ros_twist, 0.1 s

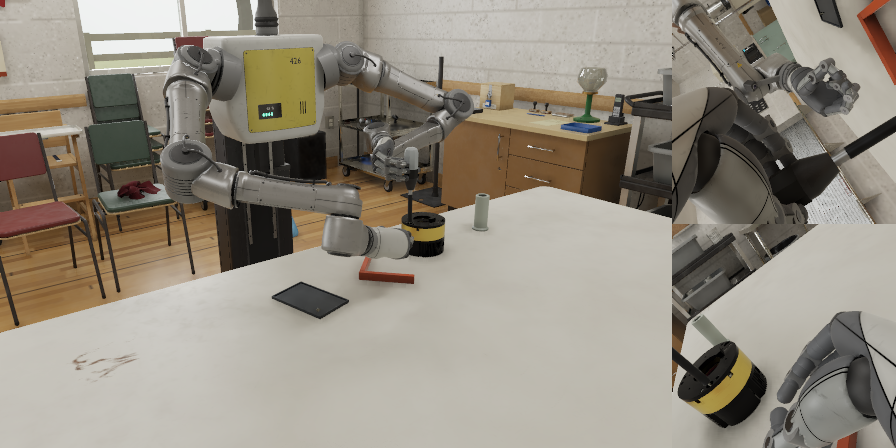R 553 39 94, -72 54 -43, 63 77 -10, 0, tips 18 39 122, 19 62 124, 7 47 80, -11 43 71. L 471 164 224, 98 17 -13, -17 98 5, 27, tips 15 -27 133, 25 -70 135, 6 -70 135, -11 -69 131. Base. Camera 1480 -739 583, -78 52 -35, 56 83 -2

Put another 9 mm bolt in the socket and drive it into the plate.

right_twist: {linear: {x: 0.000, y: 0.000, z: 0.000}, angular: {x: 0.00, y: 0.00, z: 0.00}}
right_gripper: {position: 0.000}
right_thumb: {thumb_x: 0.000, thumb_y: 0.000, thumb_z: 0.000}
right_index: {index_x: 0.000, index_y: 0.000, index_z: 0.000}
right_middle: {middle_x: 0.000, middle_y: 0.000, middle_z: 0.000}
right_ring: {ring_x: 0.000, ring_y: 0.000, ring_z: 0.000}
left_twist: {linear: {x: 0.000, y: 0.000, z: 0.000}, angular: {x: 0.00, y: 0.00, z: 0.00}}
left_gripper: {position: 0.012}
left_thumb: {thumb_x: 0.000, thumb_y: 0.000, thumb_z: 0.000}
left_index: {index_x: 0.000, index_y: 0.000, index_z: 0.000}
left_middle: {middle_x: 0.000, middle_y: 0.000, middle_z: 0.000}
left_ring: {ring_x: -0.002, ring_y: -0.010, ring_z: 0.008}
cmd_vel: {linear: {x: 0.000, y: 0.000}, angular: {z: 0.00}}
